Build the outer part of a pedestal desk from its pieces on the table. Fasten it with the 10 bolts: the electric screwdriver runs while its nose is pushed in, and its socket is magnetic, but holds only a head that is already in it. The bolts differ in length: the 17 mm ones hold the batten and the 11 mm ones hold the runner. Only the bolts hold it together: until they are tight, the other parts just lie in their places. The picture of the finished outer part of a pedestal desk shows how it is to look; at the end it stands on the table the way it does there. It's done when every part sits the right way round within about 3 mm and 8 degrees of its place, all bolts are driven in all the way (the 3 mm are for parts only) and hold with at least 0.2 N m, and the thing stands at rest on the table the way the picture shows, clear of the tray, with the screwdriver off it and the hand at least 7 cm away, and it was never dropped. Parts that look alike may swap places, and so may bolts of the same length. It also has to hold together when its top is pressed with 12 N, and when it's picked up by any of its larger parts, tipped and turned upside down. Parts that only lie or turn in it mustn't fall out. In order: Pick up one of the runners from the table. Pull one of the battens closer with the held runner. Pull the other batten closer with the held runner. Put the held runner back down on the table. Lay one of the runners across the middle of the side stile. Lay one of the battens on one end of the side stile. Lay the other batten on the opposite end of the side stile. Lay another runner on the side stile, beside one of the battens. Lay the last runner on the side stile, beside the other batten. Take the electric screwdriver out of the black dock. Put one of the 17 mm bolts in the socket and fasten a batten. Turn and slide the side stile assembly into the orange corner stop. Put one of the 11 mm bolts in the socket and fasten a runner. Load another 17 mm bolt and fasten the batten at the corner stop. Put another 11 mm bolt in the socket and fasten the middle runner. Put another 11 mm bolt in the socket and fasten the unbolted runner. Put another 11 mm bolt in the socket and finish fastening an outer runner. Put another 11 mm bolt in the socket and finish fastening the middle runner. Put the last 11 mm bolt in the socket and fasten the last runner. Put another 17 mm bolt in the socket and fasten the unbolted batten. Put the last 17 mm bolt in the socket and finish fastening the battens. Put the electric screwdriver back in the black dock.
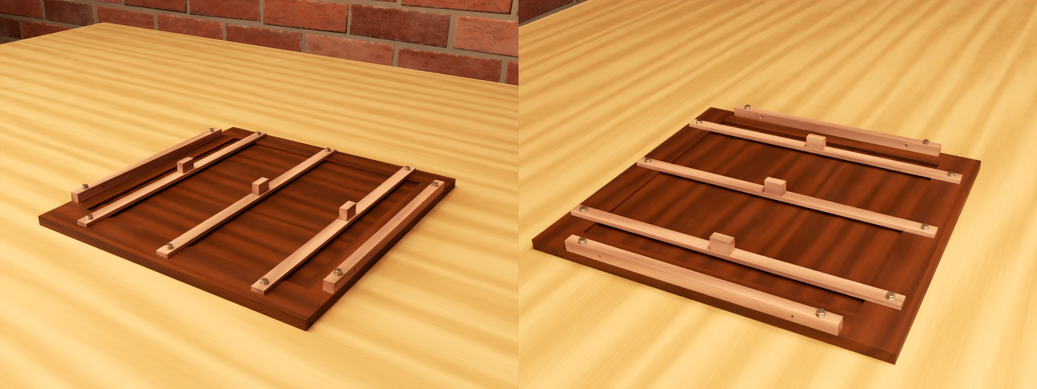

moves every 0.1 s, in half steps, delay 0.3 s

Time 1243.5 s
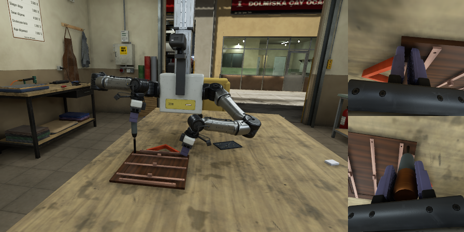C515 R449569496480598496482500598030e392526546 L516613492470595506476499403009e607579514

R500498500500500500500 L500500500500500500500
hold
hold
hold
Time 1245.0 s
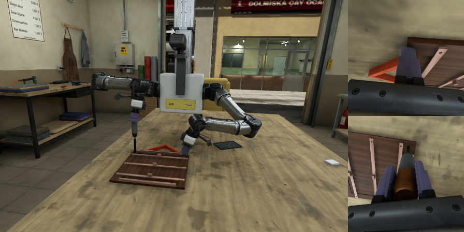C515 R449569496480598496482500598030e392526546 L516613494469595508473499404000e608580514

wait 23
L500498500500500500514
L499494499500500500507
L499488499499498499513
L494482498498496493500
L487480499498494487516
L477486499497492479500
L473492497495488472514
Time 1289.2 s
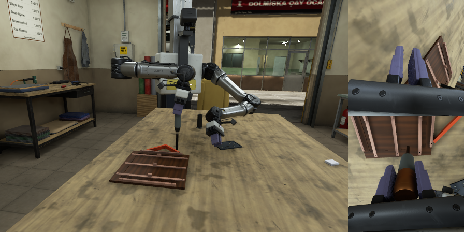C515 R499553468480598501503499600030e433505497 L558593479496567426444437446012e624557562

R409506454 L551506542530444551500
R405504456 L549512559530444548500
R402504456e448498523 L545514572529444542500
R402506456 L540518581529444536500e533514559
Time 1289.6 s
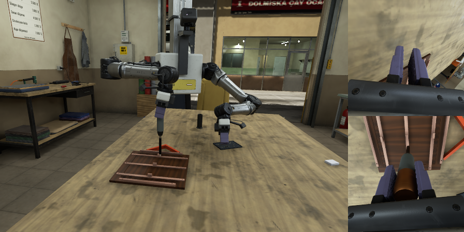C515 R480554459480598501503499600030e420506501 L568593484494579439496439421012e629560569

R408504456 L538522587529446534500
R413506460 L537524591526448531500
R420508464e473500516 L535526593524452527500
R433512470 L533528593524456521500
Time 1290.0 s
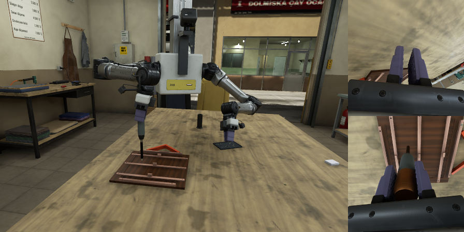C515 R460556450480598502503499600030e411507506 L577596500491588454543462418012e635563582

R447510475 L530526593522458517500
R466510484 L528526589519460514500
R484510491 L525530583518464513500
R494506498 L521530570516470512500
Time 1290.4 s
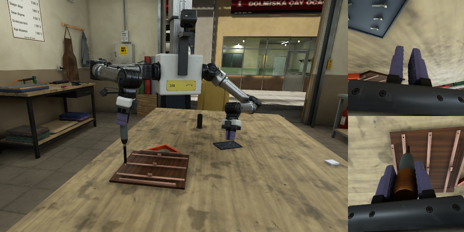C515 R446558443480598501503499600030e406507508 L583602519489593466573484434012e641564597

R499500499 L516524551513478509500
L509518532509486505500
L502514515504492504500
L500508506501496501500
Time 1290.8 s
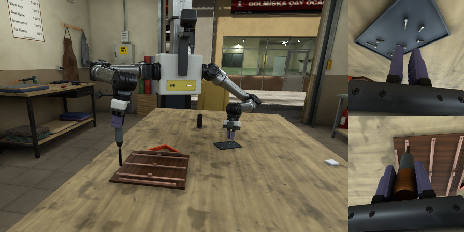C515 R443560443480598501503499600030e406508508 L588607534488596474587497451012e645562610

hold
hold
hold
hold
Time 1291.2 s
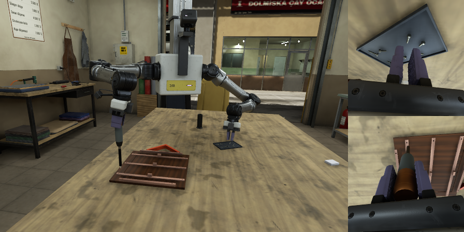C515 R443560442480598501503499600030e406508508 L588609537488596475589500454012e645562612

hold
hold
hold
hold
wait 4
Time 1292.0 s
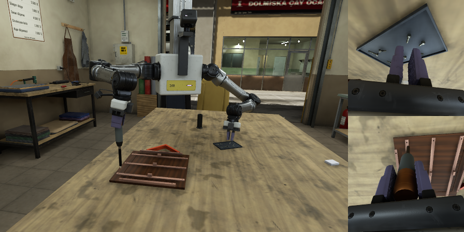C515 R443560442480598501503499600030e406508508 L588609537488596475589499454012e645562612

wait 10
R499500499
R497504497
R496506499
R496506499
R496508499
R496508496
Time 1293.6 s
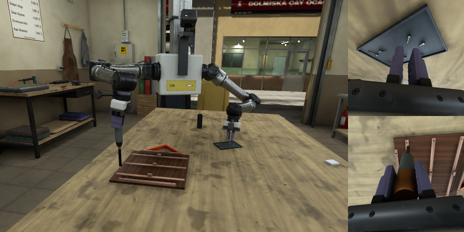C515 R443560442480598501503499600030e406509508 L588609537488596475589499454012e645562612

R496508496
R497506497
R497506497
R496508499
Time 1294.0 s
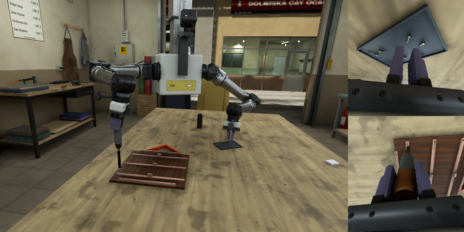C515 R442562442480598501503499600030e406510508 L588609537488596475589499454012e645562612

R496508499
R497506500
R499506499
R499508499
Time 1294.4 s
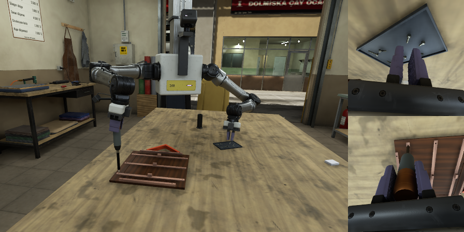C515 R441564442480598501503499600030e405510508 L588609537488596475589499454012e645562612

R500508500
R500506500
R501506499
R501506499
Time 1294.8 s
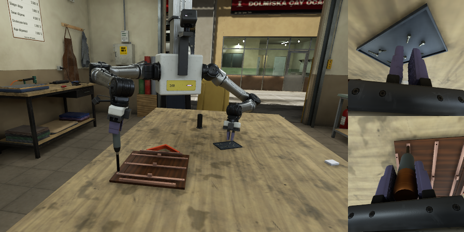C515 R441566441480598501503499600030e405511508 L588609537488596475589499454012e645562612

R501506499
R500498500
hold
hold
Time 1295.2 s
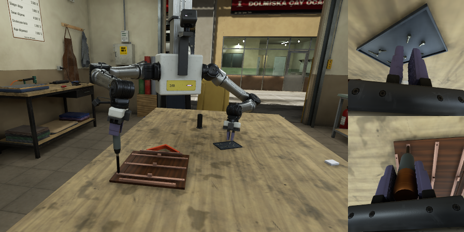C515 R441567441480598502503499600030e406512508 L588609536488596475589499454012e645562612

hold
hold
hold
hold
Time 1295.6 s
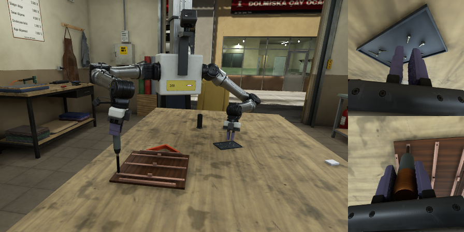C515 R441567441480598501503499600030e406512508 L588609537488596475589499454012e645562612

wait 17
R501500499
R500502500
R500504503
R502502507
R501502501
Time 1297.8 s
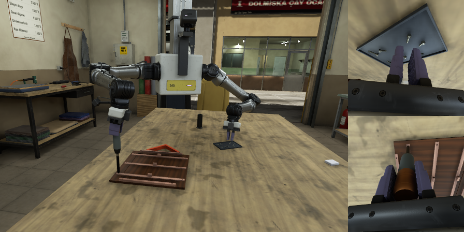C515 R441567441480598502503499600030e406512508 L588609536488596475589499454012e645562612

R498502493501498499500
R500502494
R504500504499500499500
R503500505
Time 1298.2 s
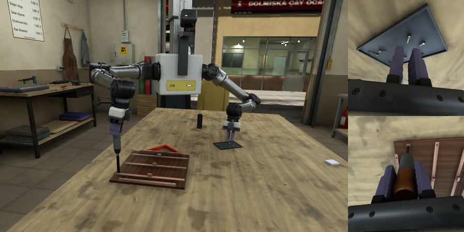C515 R441567441480598502502499600030e406512508 L588609537488596475589499454012e645562612

R494500498
R498500496
R507500501
hold
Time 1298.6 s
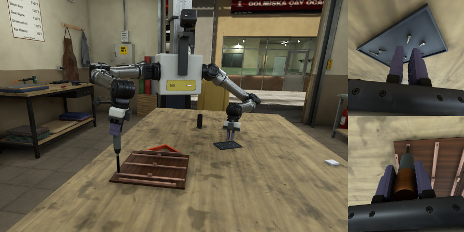C515 R441567442480598501502499600030e405512508 L588609537488596475589500454012e645562612

R500500500
hold
hold
hold
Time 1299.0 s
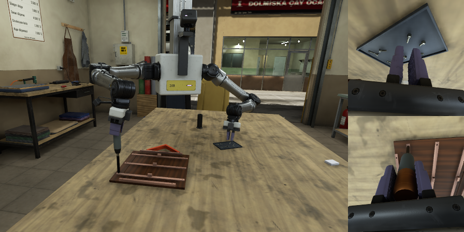C515 R441567442479598501502500600030e406512508 L588609536488596475589499454012e645562612

hold
Re499564504
hold
hold
hold
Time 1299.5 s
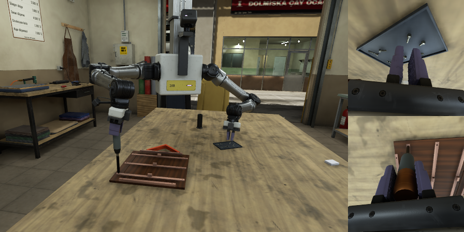C515 R441567441480598501502499600030e405515508 L588609536488596475589499454012e645562612

R500498500
R500500500
hold
hold
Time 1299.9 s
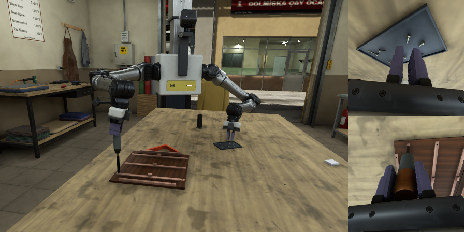C515 R441567441480598501502499600030e405520509 L588609536488596475589499454012e645562612

hold
R500502500
R499506501
R499510501
R499512501
hold
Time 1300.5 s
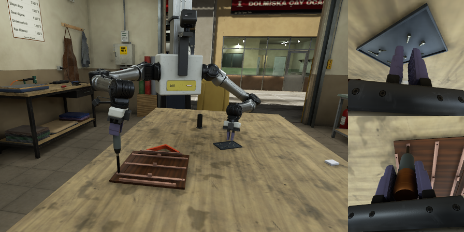C515 R441567442480598501502499600030e405520509 L588609536488596475589499454012e645562612

hold
hold
hold
R499508501
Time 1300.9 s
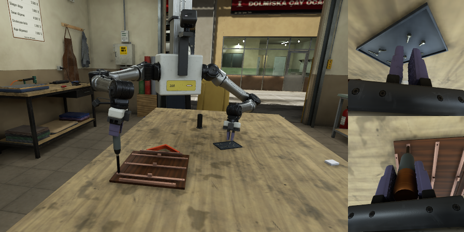C515 R441568441481598501502499600030e405520509 L588609536488596475589499454012e645562612

hold
hold
hold
R499510501
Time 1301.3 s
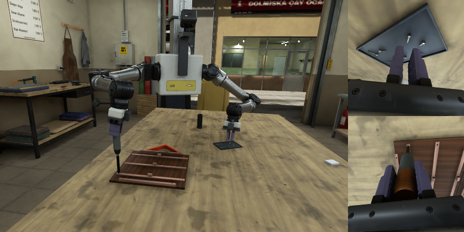C515 R441568441481598501502499600030e405520509 L588609536488596475589499454012e645562612

hold
hold
R500508503
hold
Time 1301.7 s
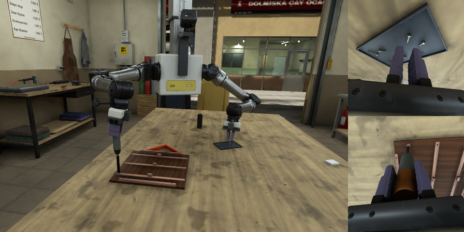C515 R441568441481598501502499600030e405521509 L588609536488596475589499454012e645562612

hold
hold
hold
hold
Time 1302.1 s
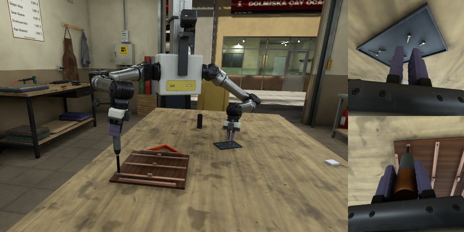C515 R441568441480598501502499600030e405521509 L588609536488596475589499454012e645562612

hold
hold
hold
hold
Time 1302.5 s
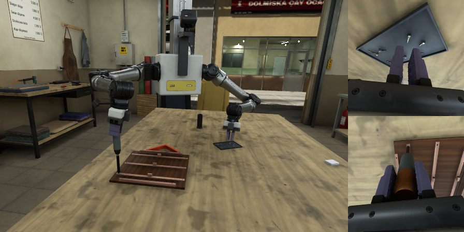C515 R441568441481598501502499600030e405521509 L588609536488596475589499454012e645562612

hold
hold
hold
hold
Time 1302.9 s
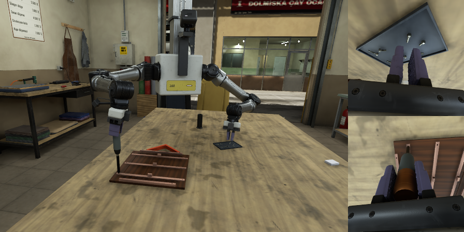C515 R441568441481598501502499600030e405521509 L588609536488596475589499454012e645562612

hold
hold
hold
hold
